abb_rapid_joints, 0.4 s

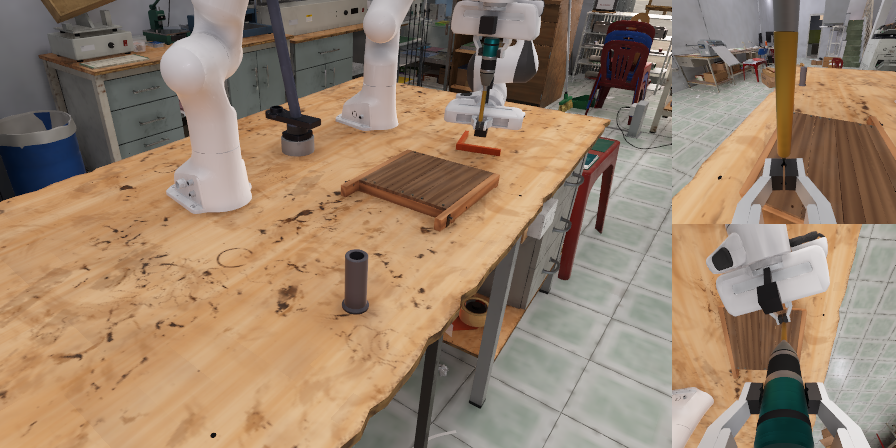R joints 26 22 26 92 -10 69 -36, 506 129 329, 1 0 -100, 100 0 1, 35. L joints -28 26 33 142 103 67 11, 504 137 144, 26 -96 -9, -97 -26 0, 2. Camera 935 -1072 560, -51 70 -50, 80 59 0
T_ROB_R: MoveAbsJ [25.8,21.8,25.9,91.8,-10.2,68.5,-36.2], vmax, fine, tool0;
T_ROB_R: g_MoveTo 35.4;
T_ROB_L: MoveAbsJ [-27.6,26.0,32.6,142.4,102.7,67.4,11.4], vmax, fine, tool0;
T_ROB_L: g_MoveTo 1.9;

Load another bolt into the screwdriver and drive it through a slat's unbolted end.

T_ROB_R: MoveAbsJ [25.8,21.9,25.9,91.7,-10.2,68.9,-36.3], vmax, fine, tool0;
T_ROB_R: g_MoveTo 0.3;
T_ROB_L: MoveAbsJ [-27.7,25.2,32.9,143.3,103.3,67.7,11.2], vmax, fine, tool0;
T_ROB_L: g_MoveTo 2.9;
